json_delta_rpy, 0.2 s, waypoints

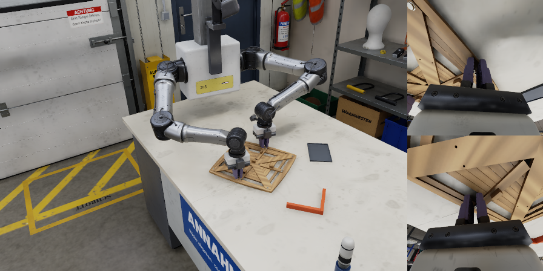R 599 -104 26, 0 1 -100, 9 100 1, 10. L 435 108 26, 0 0 -100, 9 100 0, 10. Base. Camera 1651 -568 896, -82 26 -51, 33 94 -6

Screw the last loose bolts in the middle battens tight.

{"right": {"position": {"x": 5.3, "y": -14.1, "z": 0.8}, "rotation": {"roll": 0.0, "pitch": 0.0, "yaw": 50.8}}, "left": {"position": {"x": 5.7, "y": -14.0, "z": -0.3}, "rotation": {"roll": 0.0, "pitch": 0.0, "yaw": 51.1}}}
